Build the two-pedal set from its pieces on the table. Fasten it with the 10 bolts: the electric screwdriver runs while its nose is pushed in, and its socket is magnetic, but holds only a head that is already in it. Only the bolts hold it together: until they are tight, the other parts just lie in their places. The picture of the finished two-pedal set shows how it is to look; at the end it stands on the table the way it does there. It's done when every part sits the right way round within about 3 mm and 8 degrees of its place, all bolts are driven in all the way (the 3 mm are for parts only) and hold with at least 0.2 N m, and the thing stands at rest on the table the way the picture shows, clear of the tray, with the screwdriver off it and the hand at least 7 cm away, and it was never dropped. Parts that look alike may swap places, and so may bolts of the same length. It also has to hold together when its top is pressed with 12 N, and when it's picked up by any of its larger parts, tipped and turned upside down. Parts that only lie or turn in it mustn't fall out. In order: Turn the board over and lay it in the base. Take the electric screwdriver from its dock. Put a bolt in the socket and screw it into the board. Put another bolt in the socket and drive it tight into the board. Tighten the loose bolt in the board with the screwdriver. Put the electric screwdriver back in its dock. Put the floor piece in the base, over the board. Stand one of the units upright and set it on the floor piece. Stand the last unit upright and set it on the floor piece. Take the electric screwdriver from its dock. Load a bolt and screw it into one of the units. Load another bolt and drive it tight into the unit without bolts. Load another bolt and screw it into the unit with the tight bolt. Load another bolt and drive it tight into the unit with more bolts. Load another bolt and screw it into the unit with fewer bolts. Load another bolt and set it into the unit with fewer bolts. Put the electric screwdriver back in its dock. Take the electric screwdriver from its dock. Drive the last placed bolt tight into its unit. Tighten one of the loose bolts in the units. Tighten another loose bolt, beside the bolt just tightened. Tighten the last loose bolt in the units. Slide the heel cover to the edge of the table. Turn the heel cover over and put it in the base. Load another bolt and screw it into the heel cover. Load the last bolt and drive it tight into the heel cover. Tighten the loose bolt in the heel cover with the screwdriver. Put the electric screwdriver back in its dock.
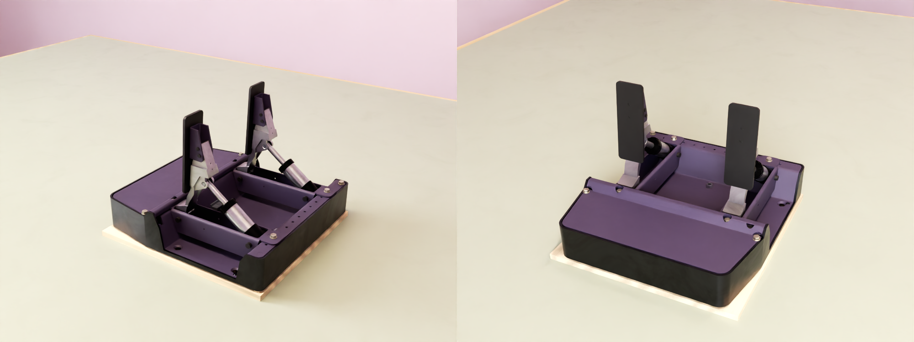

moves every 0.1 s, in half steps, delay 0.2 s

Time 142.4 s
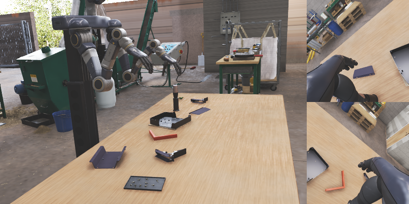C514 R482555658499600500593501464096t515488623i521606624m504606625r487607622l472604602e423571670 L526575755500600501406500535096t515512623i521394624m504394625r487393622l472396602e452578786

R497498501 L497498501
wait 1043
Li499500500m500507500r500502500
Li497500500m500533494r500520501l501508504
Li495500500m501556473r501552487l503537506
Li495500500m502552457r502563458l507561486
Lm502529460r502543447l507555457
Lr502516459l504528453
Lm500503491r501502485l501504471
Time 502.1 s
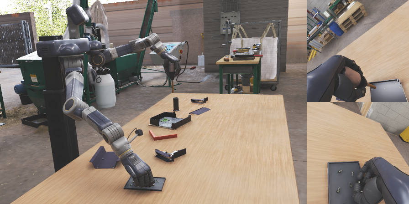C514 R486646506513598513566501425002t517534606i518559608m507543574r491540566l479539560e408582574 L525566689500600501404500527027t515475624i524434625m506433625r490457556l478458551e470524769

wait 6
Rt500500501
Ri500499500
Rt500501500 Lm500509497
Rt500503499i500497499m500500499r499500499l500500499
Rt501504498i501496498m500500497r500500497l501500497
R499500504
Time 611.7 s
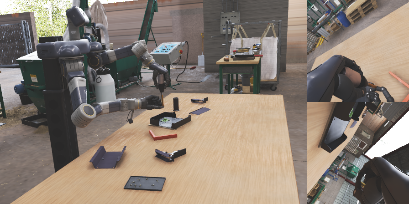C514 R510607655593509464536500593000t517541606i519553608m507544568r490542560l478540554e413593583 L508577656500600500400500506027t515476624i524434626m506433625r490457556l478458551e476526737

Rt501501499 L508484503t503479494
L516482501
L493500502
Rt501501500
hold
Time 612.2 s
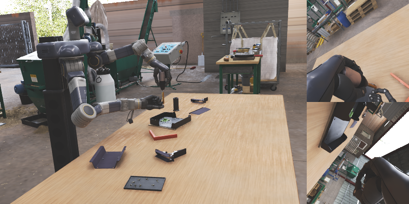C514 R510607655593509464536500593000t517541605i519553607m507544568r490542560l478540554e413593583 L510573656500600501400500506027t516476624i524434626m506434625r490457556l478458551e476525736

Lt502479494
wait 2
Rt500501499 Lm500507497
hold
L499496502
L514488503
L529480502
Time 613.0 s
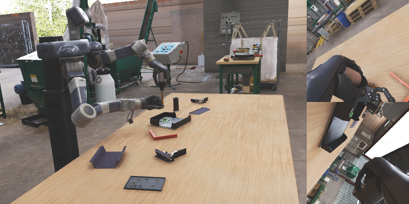C514 R510607655593509464536500593000t518542606i519552607m507544568r490542560l478540554e413593583 L508575656500600501400500506027t516476624i524434626m506434625r490457556l478458551e476525737

L525482502t501479494
hold
hold
hold
hold
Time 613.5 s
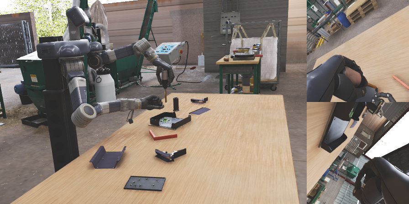C514 R510607655593509464536500593000t518542606i519552607m507544568r490542560l478540554e413593583 L513572656499600501400499506027t515476624i524434625m506433625r490457556l478458551e476525736

hold
hold
hold
hold
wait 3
Lt502479494
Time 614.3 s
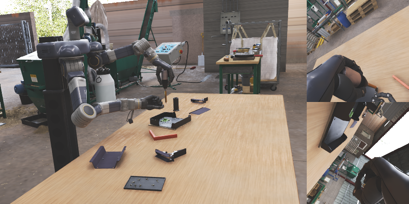C514 R510607655593509464536500593000t518542606i519552607m507544568r490542560l478540554e413593583 L513572656500600501400500506027t515476624i524434625m506433625r490457556l478458551e476525736

hold
hold
hold
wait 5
Lt503479494
hold
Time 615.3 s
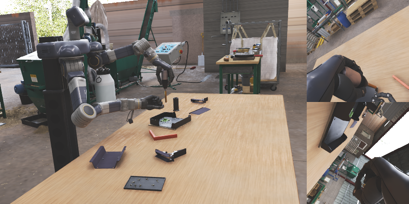C514 R510607655593509464536500593000t518542606i519552607m507544568r490542560l478540554e413593583 L513572656500600501400500506027t515476624i524434625m506433625r490457556l478458551e476525736

hold
Lm500507498
hold
Lt502479494
hold
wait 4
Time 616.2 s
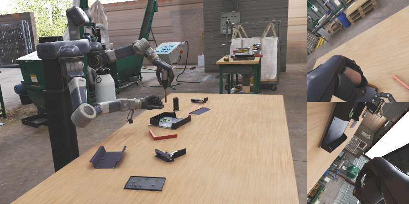C514 R510607655593509464536500593000t518542606i519552607m507544568r490542560l478540554e413593583 L513572656500600501400500506027t516476624i524434626m506433625r490457556l478458551e476525736

hold
hold
hold
hold
hold
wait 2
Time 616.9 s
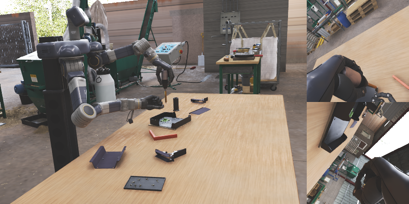C514 R510607655593509464536500593000t518542606i519552607m507544568r490542560l478540554e413593583 L513572656500600501400500506027t516476624i524434626m506433625r490457556l478458551e476525736

hold
hold
hold
hold
hold
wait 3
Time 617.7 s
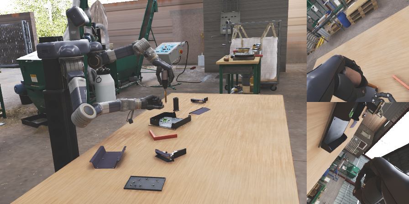C514 R510607655593509464536500593000t518542606i519552607m507544568r490542560l478540554e413593583 L513572656500600501400500506027t516476624i524434626m506433625r490457556l478458551e476525736

hold
L497490509
L493476525500502500500
L491466545500506500500e494480547
L487462569500508500500t501479494
L485472586500510500500
L487498593500512500500e482504600
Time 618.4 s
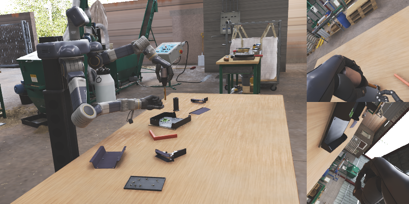C514 R510608655593509464536500593000t518542606i519552607m507544568r490542560l478540554e413593583 L512568661500600501400500508027t516476624i524434626m506433625r490457556l478458551e476523742

L487524593500512500500
L486542590500512500500t502479494e474528599
L484556583499512502500
L483568574499510502500e468542580
L486578565500508500500
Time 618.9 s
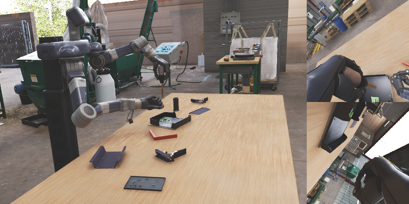C514 R510607655593509464536500593000t518542606i519552607m507544568r490542560l478540554e413593583 L508572687500600501402500520027t515476624i524434625m506433625r490457556l478458551e468527773

L487584555500506500500e470548555
L489582543500506500500
L494570530
L496560518500502500500e488532515
Re499496504 L495558509
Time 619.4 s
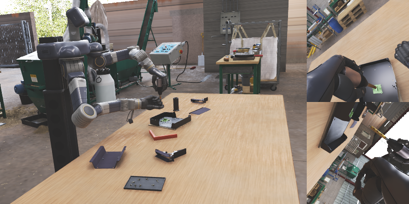C514 R510607656593509464536500593000t518542606i519552607m507544568r490542560l478540554e413594583 L505592702500600500404500526027t515476624i524434625m506433625r490457556l478458551e462538786

L497548503
L498532499t503479494
L496522499
L498506499
hold
